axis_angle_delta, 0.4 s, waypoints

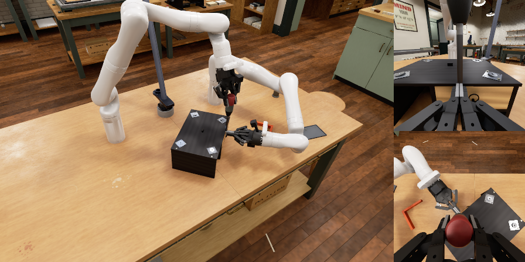R 446 102 320, 41 1 -91, 1 -100 0, 35. L 466 118 133, -75 -66 -6, -66 75 0, 0. Camera 1112 -519 932, -62 42 -66, 54 84 2

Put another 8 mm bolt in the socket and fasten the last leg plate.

right position: 0.0 0.0 0.0; rotation: 0.52 -0.86 -0.01 0.5; gripper: 2.6
left position: -0.3 -0.1 0.0; rotation: -0.32 0.63 -0.71 0.7; gripper: 1.2
